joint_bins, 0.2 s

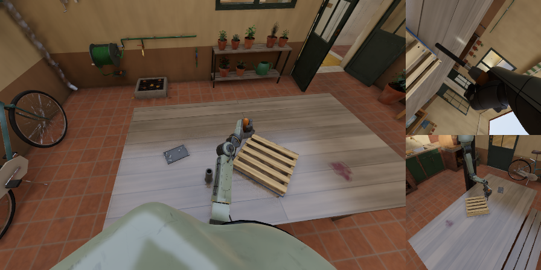R joints -41 11 95 -61 -35 -33, 683 306 221, 89 -45 -2, 45 89 -4, 0, tips 44 76 123, 27 49 77, 7 48 77, -13 45 71. Torso joints 629. Base. Head 50 50. Camera 81 59 845, 41 49 -77, 76 -64 0

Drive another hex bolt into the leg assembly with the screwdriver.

107 127 128 107 104 147 0 128 128 128 128 128 128 128 128 128 128 128 128 128 128 128 128 128 128
